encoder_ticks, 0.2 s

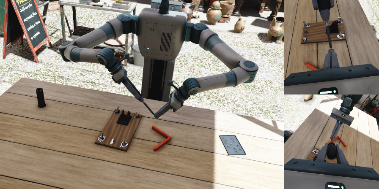R joints 72 39 -65 106 -81 68 -43, 594 -39 211, 1 68 -74, 96 19 19, 33. L joints 81 43 -91 104 101 -54 144, 595 78 101, 0 -57 -82, -100 0 -1, 1. Torso joints 651. Base. Camera 1760 149 982, -83 -12 -54, -19 98 8
2873,2492,1306,3256,1127,2823,1554,33,2968,2533,1013,3229,3197,1428,3689,1,651,0,0,2048

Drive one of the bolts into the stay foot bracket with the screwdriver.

2881,2489,1302,3250,1136,2828,1454,23,2970,2534,1014,3230,3200,1427,3690,0,648,0,0,2048
